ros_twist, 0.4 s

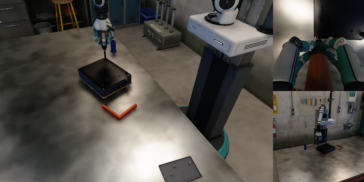R 558 -377 192, 0 -2 -100, 83 -56 2, 31, tips 0 -22 146, 22 -6 146, 13 20 146, -13 20 147, -22 -6 146. Base. Camera 874 729 773, -34 -68 -65, -90 43 2

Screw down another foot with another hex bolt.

twist: {linear: {x: 0.004, y: 0.002, z: -0.002}, angular: {x: 0.00, y: 0.00, z: 0.00}}
gripper: {position: 0.016}
thumb: {thumb_x: 0.000, thumb_y: 0.000, thumb_z: 0.000}
index: {index_x: 0.000, index_y: 0.000, index_z: 0.000}
middle: {middle_x: 0.000, middle_y: 0.000, middle_z: 0.000}
ring: {ring_x: 0.000, ring_y: 0.000, ring_z: 0.000}
little: {little_x: 0.000, little_y: 0.000, little_z: 0.002}
cmd_vel: {linear: {x: 0.000, y: 0.000}, angular: {z: 0.000}}
